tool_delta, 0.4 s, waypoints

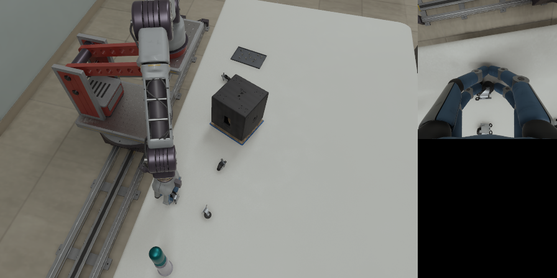R -142 984 413, -5 100 2, 38 0 93, 0, tips 18 -4 147, 18 8 147, -18 19 147, -18 -18 146. Base. Camera 1001, 0 84 54, 100 0 0

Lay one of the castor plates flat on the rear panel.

R502500493501508495500t500502499i500494498m500494499r500506498
